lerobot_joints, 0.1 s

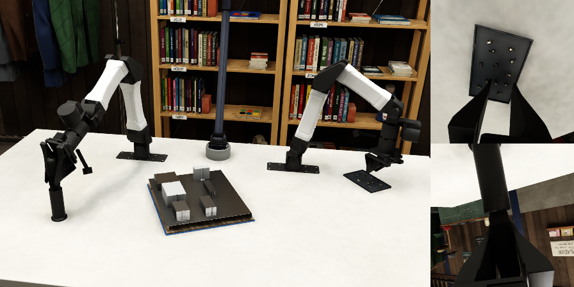R joints -15 9 114 -8 91 0, 544 -429 134, 87 -24 -43, 27 96 0, 33. L joints -73 14 106 61 88 -37, 121 579 48, 2 -3 -100, -59 81 -3, 36. Camera 1689 208 791, -91 -12 -40, -14 99 2
{"right_j1.pos": -14.8, "right_j2.pos": 9.3, "right_j3.pos": 114.3, "right_j4.pos": -7.9, "right_j5.pos": 90.5, "right_j6.pos": 0.3, "right_grip.pos": 44, "left_j1.pos": -73.4, "left_j2.pos": 13.6, "left_j3.pos": 106.0, "left_j4.pos": 61.5, "left_j5.pos": 88.3, "left_j6.pos": -37.4, "left_grip.pos": 48}

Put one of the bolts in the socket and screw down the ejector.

{"right_j1.pos": -14.8, "right_j2.pos": 9.3, "right_j3.pos": 114.3, "right_j4.pos": -7.9, "right_j5.pos": 90.5, "right_j6.pos": 0.3, "right_grip.pos": 30, "left_j1.pos": -72.7, "left_j2.pos": 13.1, "left_j3.pos": 107.2, "left_j4.pos": 60.8, "left_j5.pos": 88.3, "left_j6.pos": -44.5, "left_grip.pos": 44}
